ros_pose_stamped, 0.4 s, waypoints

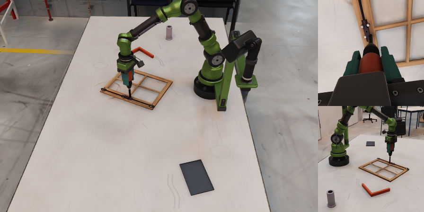R 415 92 125, 0 1 -100, -42 -91 -1, 37. Camera 219 1229 1043, 3 -72 -69, -100 -4 -1
pose: {position: {x: 0.4148, y: 0.0918, z: 0.1252}, orientation: {x: -0.976, y: 0.217, z: 0.004, w: 0.006}}
gripper: {position: 0.0373}

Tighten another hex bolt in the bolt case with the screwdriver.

pose: {position: {x: 0.4176, y: 0.0861, z: 0.1279}, orientation: {x: -0.976, y: 0.216, z: 0.021, w: 0.033}}
gripper: {position: 0.0000}
